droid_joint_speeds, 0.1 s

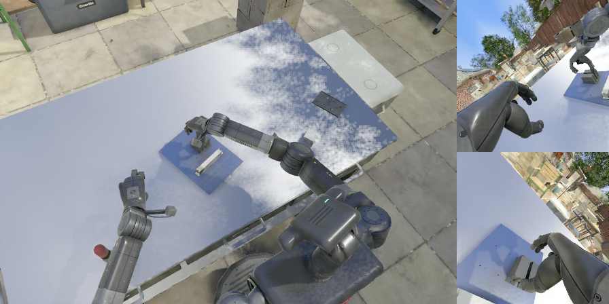R joints 75 3 -62 49 41 -60 26, 693 0 100, 4 0 -100, 95 29 4, 67, tips 14 6 124, 23 88 125, 6 88 125, -10 40 66, -21 39 60. L joints 93 79 -85 122 54 -41 45, 515 288 257, 41 -12 -91, -87 24 -42, 43, tips 15 -18 125, 24 -76 125, 6 -76 125, -10 -40 66, -21 -39 59. Torso joints 254. Base. Camera 23 293 1244, 41 -28 -87, -50 -86 4

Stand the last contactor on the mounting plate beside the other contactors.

[0.00, 0.05, 0.01, 0.08, 0.01, -0.04, 0.01, 0.30, 0.000, 0.000, 0.000, 0.000, 0.000, 0.000, 0.000, 0.000, 0.000, 0.000, 0.000, 0.000, 0.000, 0.000, 0.000, 0.00, 0.00, 0.00, 0.00, 0.00, 0.00, 0.00, 0.55, 0.000, 0.000, 0.000, 0.000, 0.000, 0.000, 0.000, 0.000, 0.000, 0.000, 0.000, 0.000, 0.000, 0.000, 0.000, 0.000, 0.000, 0.000, 0.00]
